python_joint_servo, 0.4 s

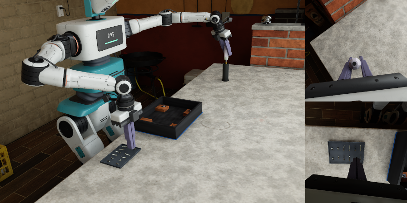R joints 85 63 -101 104 -94 73 -132, 437 -310 36, 1 6 -100, 11 99 6, 2. L joints 106 70 -109 57 -102 72 -132, 515 711 183, 22 37 -90, 85 -53 -1, 28. Torso joints 327. Base. Camera 1050 -1150 637, -48 80 -38, 87 49 -5
right.servo_j([1.480, 1.095, -1.769, 1.821, -1.644, 1.267, -2.297])
right.gripper.move(0.002)
left.servo_j([1.847, 1.217, -1.908, 0.996, -1.775, 1.256, -2.310])
left.gripper.move(0.028)
torso.move(0.327)
base.move(0.000, 0.000, 0.000)

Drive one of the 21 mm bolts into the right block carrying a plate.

right.servo_j([1.425, 1.203, -1.707, 1.834, -1.489, 1.121, -2.200])
right.gripper.move(0.000)
left.servo_j([1.967, 1.187, -1.858, 0.962, -1.814, 1.416, -2.350])
left.gripper.move(0.000)
